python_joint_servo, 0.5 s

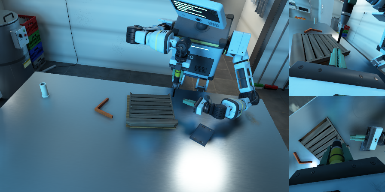R joints 132 21 -87 106 104 -94 84, 431 -44 249, 0 0 -100, -3 100 0, 32. L joints 60 31 -40 96 119 -67 105, 453 38 114, -20 -97 -15, -98 20 0, 2. Torso joints 382. Base. Camera 1493 109 937, -74 -24 -63, -36 93 7
right.servo_j([2.301, 0.375, -1.512, 1.859, 1.815, -1.648, 1.469])
right.gripper.move(0.032)
left.servo_j([1.046, 0.550, -0.707, 1.670, 2.083, -1.162, 1.833])
left.gripper.move(0.002)
torso.move(0.382)
base.move(0.000, 0.000, 0.000)

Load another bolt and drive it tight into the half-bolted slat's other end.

right.servo_j([2.345, 0.187, -1.487, 1.602, 1.851, -1.696, 1.439])
right.gripper.move(0.015)
left.servo_j([1.038, 0.547, -0.710, 1.662, 2.082, -1.162, 1.823])
left.gripper.move(0.003)
torso.move(0.386)
